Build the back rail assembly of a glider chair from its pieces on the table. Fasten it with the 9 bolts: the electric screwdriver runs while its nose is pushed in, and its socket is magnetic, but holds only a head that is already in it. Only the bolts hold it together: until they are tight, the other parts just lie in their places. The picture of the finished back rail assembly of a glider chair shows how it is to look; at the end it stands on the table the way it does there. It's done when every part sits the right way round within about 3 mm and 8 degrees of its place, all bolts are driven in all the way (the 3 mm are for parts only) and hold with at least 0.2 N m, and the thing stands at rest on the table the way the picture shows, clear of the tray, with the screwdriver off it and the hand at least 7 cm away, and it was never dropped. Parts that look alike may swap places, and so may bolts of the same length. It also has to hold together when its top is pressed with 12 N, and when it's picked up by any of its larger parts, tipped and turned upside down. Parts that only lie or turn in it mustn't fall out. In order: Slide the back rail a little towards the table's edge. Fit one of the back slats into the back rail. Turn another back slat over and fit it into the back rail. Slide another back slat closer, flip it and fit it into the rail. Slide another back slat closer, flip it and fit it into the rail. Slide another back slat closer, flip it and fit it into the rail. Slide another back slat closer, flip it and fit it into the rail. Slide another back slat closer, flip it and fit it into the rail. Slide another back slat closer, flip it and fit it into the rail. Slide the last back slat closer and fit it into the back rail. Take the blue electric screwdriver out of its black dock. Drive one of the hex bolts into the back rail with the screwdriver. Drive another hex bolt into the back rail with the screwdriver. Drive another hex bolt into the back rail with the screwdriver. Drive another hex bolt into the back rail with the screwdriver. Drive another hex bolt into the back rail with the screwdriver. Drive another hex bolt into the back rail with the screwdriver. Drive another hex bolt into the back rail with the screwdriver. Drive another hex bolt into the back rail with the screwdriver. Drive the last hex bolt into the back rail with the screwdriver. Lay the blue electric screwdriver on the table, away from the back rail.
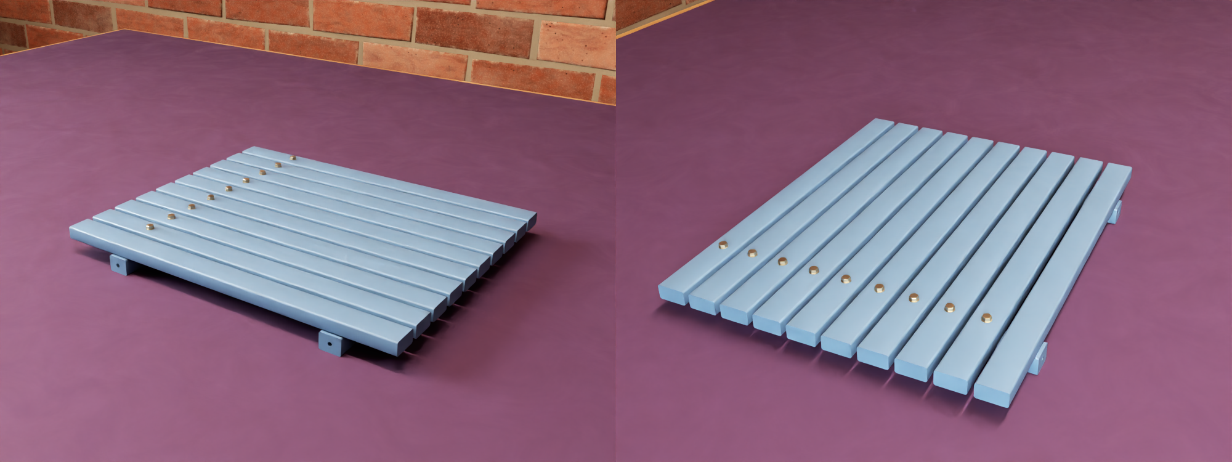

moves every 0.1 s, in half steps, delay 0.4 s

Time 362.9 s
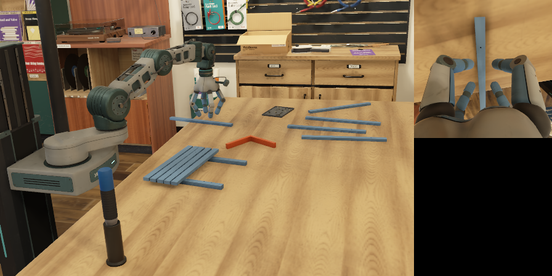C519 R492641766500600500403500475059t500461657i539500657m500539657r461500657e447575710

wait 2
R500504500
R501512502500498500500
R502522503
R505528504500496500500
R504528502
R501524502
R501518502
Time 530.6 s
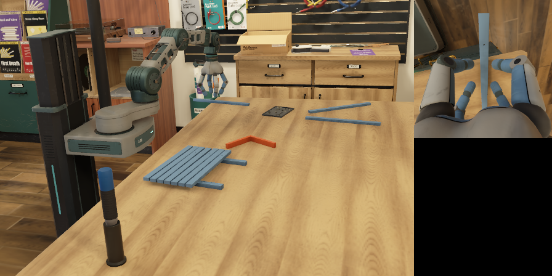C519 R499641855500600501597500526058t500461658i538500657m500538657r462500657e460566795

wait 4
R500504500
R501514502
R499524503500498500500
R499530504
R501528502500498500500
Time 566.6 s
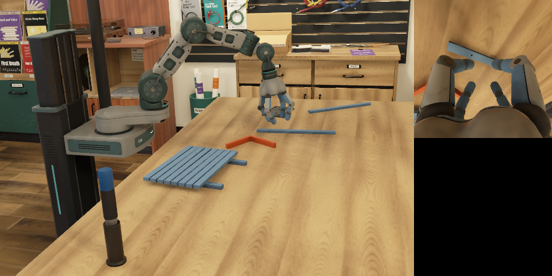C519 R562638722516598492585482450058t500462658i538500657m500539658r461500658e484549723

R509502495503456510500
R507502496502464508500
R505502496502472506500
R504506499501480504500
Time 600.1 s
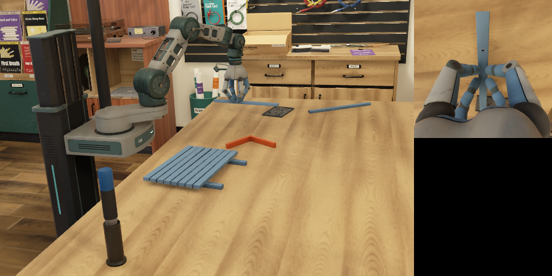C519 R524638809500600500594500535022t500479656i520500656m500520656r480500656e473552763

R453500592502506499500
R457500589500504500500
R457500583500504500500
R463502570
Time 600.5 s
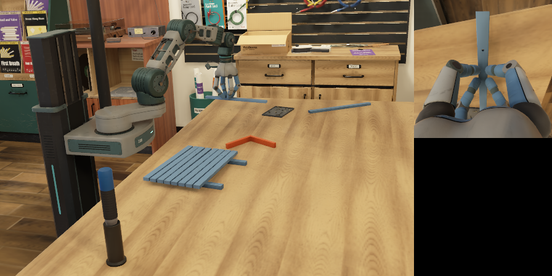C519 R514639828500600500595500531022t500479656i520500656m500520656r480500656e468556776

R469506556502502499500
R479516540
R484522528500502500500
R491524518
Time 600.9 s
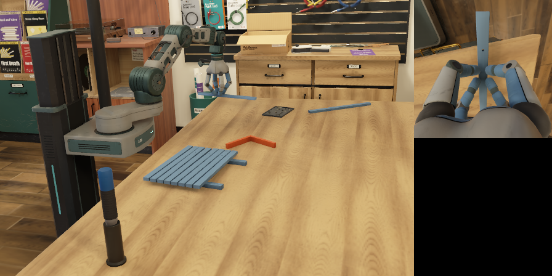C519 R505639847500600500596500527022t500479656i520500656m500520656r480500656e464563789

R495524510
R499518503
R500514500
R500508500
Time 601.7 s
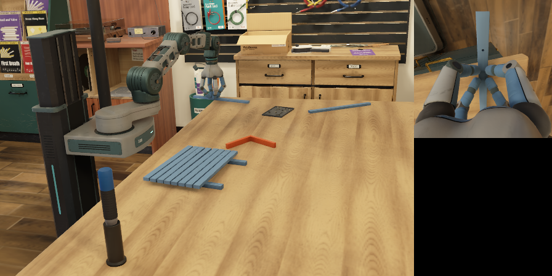C519 R499646858500600500597500526022t500479655i520500656m500520656r480500656e461571797

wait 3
R502500499t500511495i482500491m500483491r518500490
R502504499t500518490i471500482m500472482r529500481
R500508500t500520488i468500479m500469479r532500478
R500510500t500521488r533500478
R500508500
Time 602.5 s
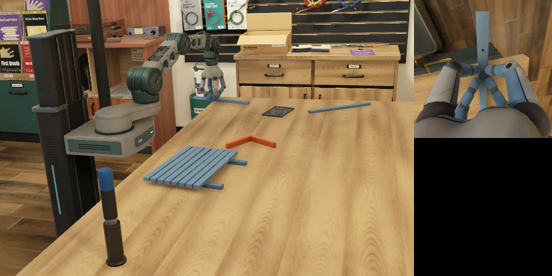C519 R499647858500600500597500526022t500479655i520500656m500520656r480500656e461571797

R499506498500502500500
Rr532500479
Rt500514492i476500486m500477486r524500485
Rt500503498i493500496m500493496r507500496
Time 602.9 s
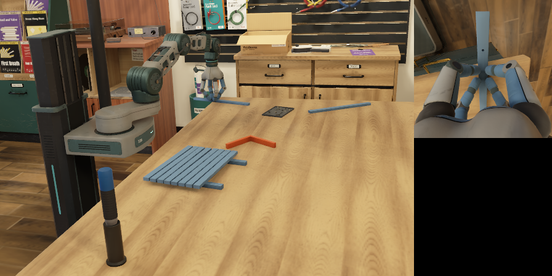C519 R499649858500600500597500526022t500480655i520500656m500520656r480500656e462572797

R500500500t500494502i506500501m500506501r494500501
Rt500493502i508500502m500508502r492500502
Rt500492503i509500503m500509503r491500502
Rt500491502i510500502m500510502r489500502
Rt500494500r493500500
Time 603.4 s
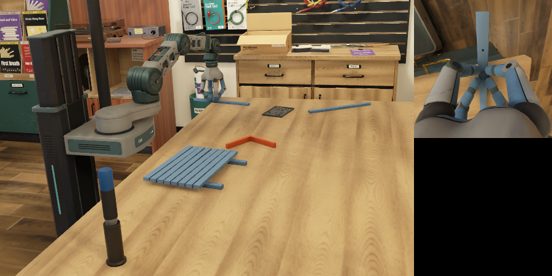C519 R499649858501600500597499525022t500479655i520500656m500520655r480500656e461572798

Ri504500500m500504500r496500500
hold
Rt500495500i505500500m500505500r495500500
R500498500t500494500i506500500m500506500r494500500
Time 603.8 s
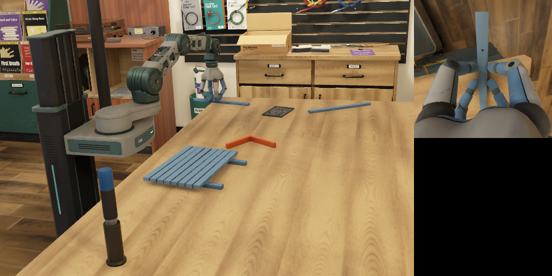C519 R499649858500600500597500525039t500471658i528500658m500529658r471500658e462572797

R498496501
R489496505
R478498511
R468498518
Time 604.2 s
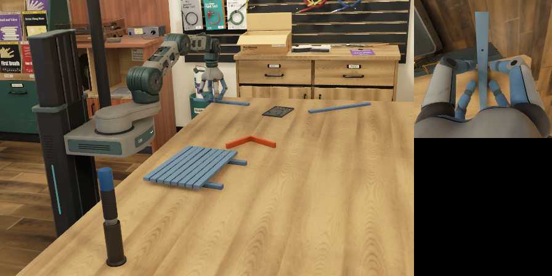C519 R499649858500600500597500525050t500465657i534500658m500534658r465500658e462572797

R461498523
R457498524
R458498526
R465500521
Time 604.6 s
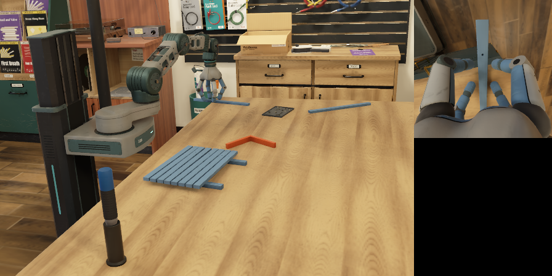C519 R496649859500600500597500525058t500462657i538500658m500538658r462500658e461572798

R470504518
R477508513
R482510510
R486510509
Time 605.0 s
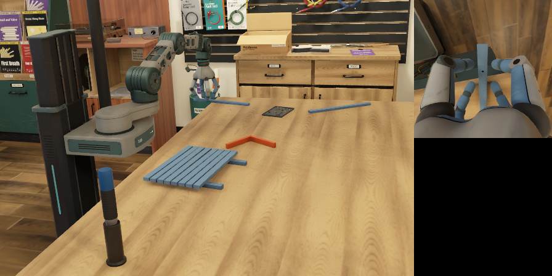C519 R488649865500600500597500525058t500461657i538500658m500538658r461500658e456571801

R489508505
R492506502
R496504501
hold
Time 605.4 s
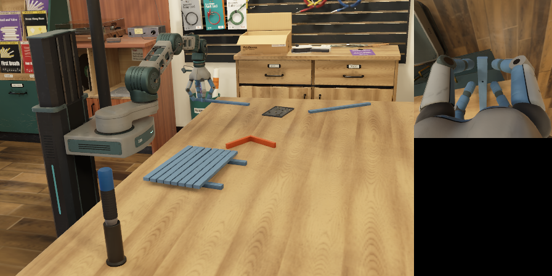C519 R483650867500600500597500525058t500461657i538500658m500538658r461500658e453572803

hold
hold
hold
hold
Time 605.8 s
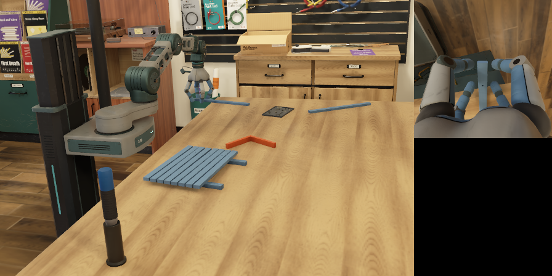C519 R482652868500600500597500525058t500461657i538500658m500538658r461500658e452572804

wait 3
Rt500505500i494500500m500494500r505500500
hold
Rt500505500i494500500r505500500
Rt500505500i494500500m500494500r505500500
Rt500505500i494500500m500494500r505500500
Rt500505500i494500500m500494500r505500500
Rt500505500i494500500m500494500r505500500
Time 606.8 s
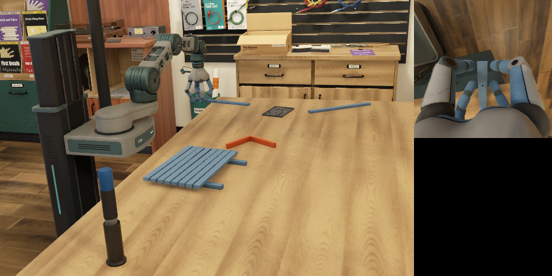C519 R482652868500600500597500525049t500466657i534500658m500534658r465500658e453572804

Rt500505500i494500500m500494500r505500500
Rt500501500i497500500m500494500r505500500
Rt500502499i497500498m500497498r502500499
Rt500506498i490500496m500491496r508500497
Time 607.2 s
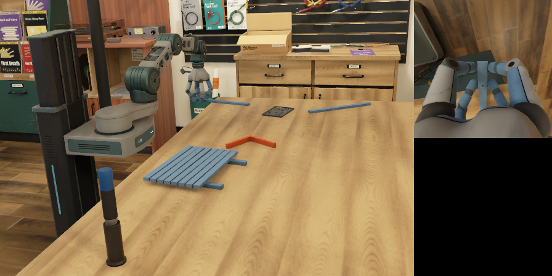C519 R482652868500600500597500525038t500471657i527500658m500528658r470500658e453572804

Rt500510496i484500493m500486493r514500494
Rt500512495i482500492m500482492r517500492
hold
Ri483500492
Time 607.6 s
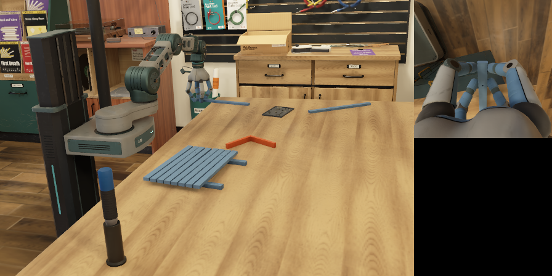C519 R482652868500600500597500525034t500472658i525500658m500525658r473500658e452572804

hold
hold
hold
hold
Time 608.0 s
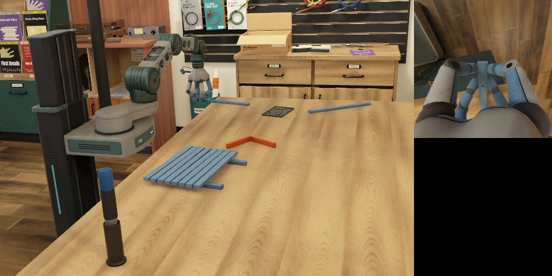C519 R482652868500600500597500525031t500474657i524500658m500524657r474500657e453572804

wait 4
Re491490505
hold
Re484488509
hold
R497494499503500497500e480482502
R499488496508500493500
R497482497514500491500
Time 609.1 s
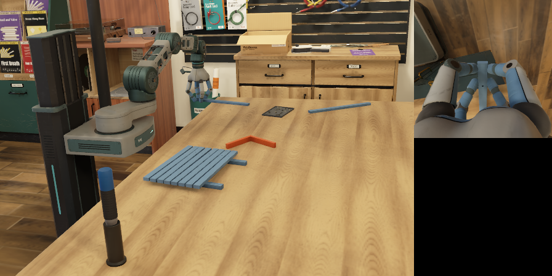C519 R482652868500600500597500525031t500474657i524500658m500524657r474500657e452571804

R497482497516500491500
R498488494519500488500i483499492
R497494497526500483500i483499492
R498498494535500479500i483499492r515499493
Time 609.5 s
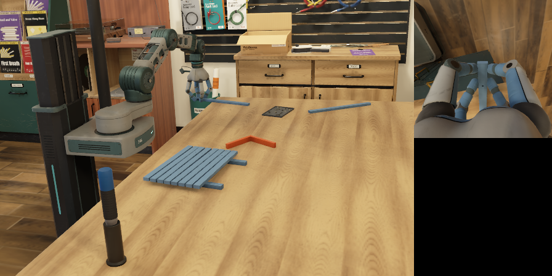C519 R481650868503600504597496525030t500474657i523500657m500524657r474500657e448567804

R496502493544500474500i483499492r515499493
R495504491553500469500i483499492r515499493
R495504491558500465500i483499492r515499493
R498506492561500462500i484499492r516499493
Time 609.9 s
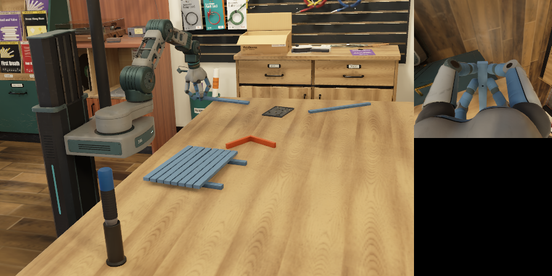C519 R481649868513597521596483523030t500474657i523500657m500524657r475500657e444556797

R496506493561500462500i484499492r516499493
R496508493561500462500i484499492r516499493
R499508496564500463500i484499492r516499493
R496510499564500463500i484499493r516499493
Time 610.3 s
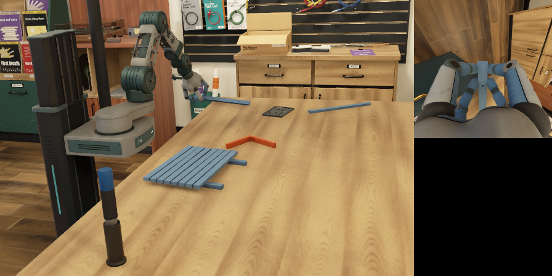C519 R481649867533577555588454511030t500475657i523500657m500523657r475500657e439546788

R494510500563500461500i484499493r516499493
R491512499563498461500i484499493r516499493e524660564
R498514494563500461500i484499493r516499493
R506512492558502465500i484499492r516499492
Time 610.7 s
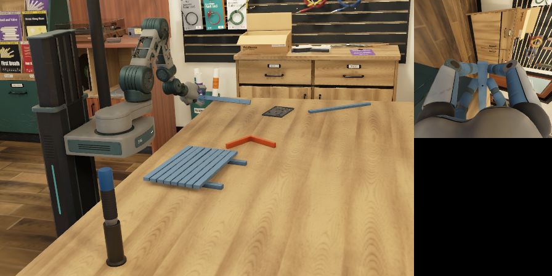C519 R482649867548534581573434485029t500475657i523500657m500523657r475500657e439554798

R501510496549502470500i484499492r516499492e498632501
R499510498540502475500i484499492r516499492e462618485
R498510501535500479500i484499492r515499493e445610473
R500510500532500482500i484499492r515499493e451604469
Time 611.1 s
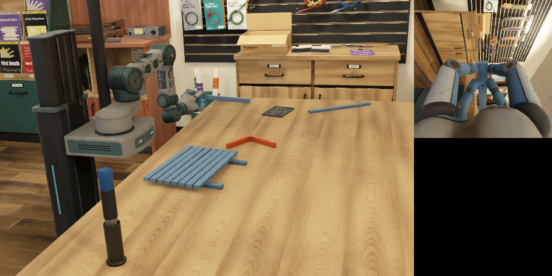C519 R481650867550484585556430454029t500475657i523500657m500523657r475500657e443585813

R503512497527502485500i484499492r515499493
R502520499519502488500i484499492r515499493e481576479
R503514501514502491500i484499492r515499493
R500508500511500495500i484499492r515499493
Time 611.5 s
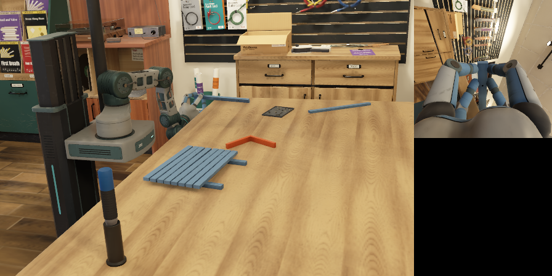C519 R480650867544452576544438435029t500475657i523500657m500523657r475500657e438610811

R502508499505500496500i484499492r515499493
R500504500503500497500i484499492r515499493
Ri484499492r515499493
R500500500t500508496i485499493m500486493r514499494
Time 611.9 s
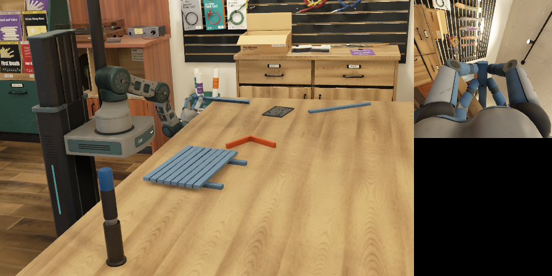C519 R481653867540438568539445426029t500475657i523500657m500523657r475500657e434626806

Rt500504498i493499497m500494497r506499497
Rt500499500i501500500m500501500r499500500
Rt500497500i503500500m500503500r497500500
Rt500495500i505500500m500504500r496500500
